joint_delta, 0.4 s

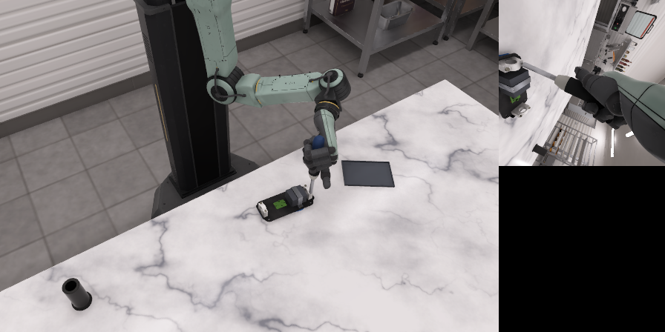R joints -35 0 114 -73 -93 -13, 501 -2 175, 0 -94 -34, 100 1 -3, 0, tips 80 114 95, 28 38 83, 6 37 70, -16 38 60. Torso joints 625. Camera 1016 -461 996, -55 34 -76, 53 85 0

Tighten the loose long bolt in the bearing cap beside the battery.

R499498492494502504500t499500501i500500495m500503499r500503498
